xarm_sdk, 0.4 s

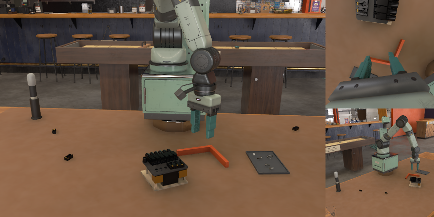R 355 108 118, 1 0 -100, -68 -73 0, 50. Camera 1282 79 502, -94 -10 -32, -10 99 0
arm.set_servo_cartesian([355.3, 108.0, 118.1, -179.8, -0.6, -43.2])
arm.set_gripper_position(456)

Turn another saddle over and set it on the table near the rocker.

arm.set_servo_cartesian([274.6, 174.7, 115.3, -179.9, -0.1, -22.0])
